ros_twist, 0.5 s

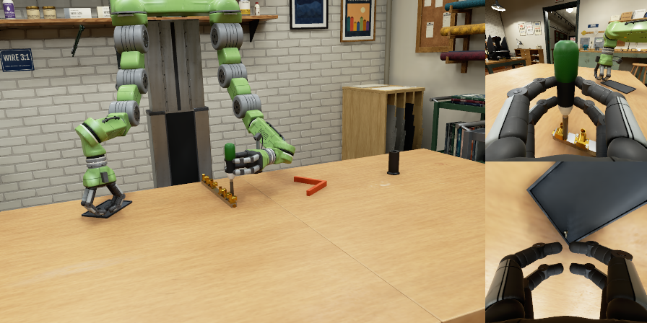R 549 -392 781, 11 4 -99, -34 94 0, 9, tips 18 -12 131, 18 12 131, -18 12 130, -18 -12 131. L 604 11 891, 38 -92 2, -92 -38 -2, 21, tips 19 18 145, 18 -19 145, -18 -19 145, -18 19 145. Base. Camera 1858 -417 1242, -91 34 -25, 36 93 -5

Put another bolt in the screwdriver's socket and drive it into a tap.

right_twist: {linear: {x: 0.000, y: 0.000, z: 0.000}, angular: {x: 0.00, y: 0.00, z: 0.00}}
right_gripper: {position: 0.009}
right_thumb: {thumb_x: 0.000, thumb_y: 0.000, thumb_z: 0.000}
right_index: {index_x: 0.000, index_y: 0.000, index_z: 0.000}
right_middle: {middle_x: 0.000, middle_y: 0.000, middle_z: 0.000}
right_ring: {ring_x: 0.000, ring_y: 0.000, ring_z: 0.000}
left_twist: {linear: {x: -0.002, y: 0.001, z: -0.001}, angular: {x: 0.00, y: 0.00, z: 0.00}}
left_gripper: {position: 0.006}
left_thumb: {thumb_x: 0.000, thumb_y: 0.000, thumb_z: 0.000}
left_index: {index_x: 0.000, index_y: 0.000, index_z: 0.000}
left_middle: {middle_x: 0.000, middle_y: 0.000, middle_z: 0.000}
left_ring: {ring_x: 0.000, ring_y: 0.000, ring_z: 0.000}
cmd_vel: {linear: {x: 0.000, y: 0.000}, angular: {z: 0.000}}
